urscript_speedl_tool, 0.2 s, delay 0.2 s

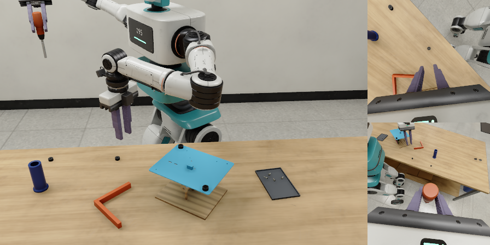R -609 367 1440, 19 77 -61, -95 0 -30, 37. L -202 598 977, 0 100 5, 56 -4 83, 32. Base. Camera 1503, 0 50 87, 100 0 0

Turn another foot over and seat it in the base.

speedl(in_tool([0.000, 0.000, 0.000, 0.00, 0.00, 0.00]), a=5) # right
rq_move(200) # right
speedl(in_tool([0.117, 0.027, 0.165, 0.08, -0.18, -0.22]), a=5) # left
rq_move(192) # left
set_base([0.000, 0.000, 0.00])
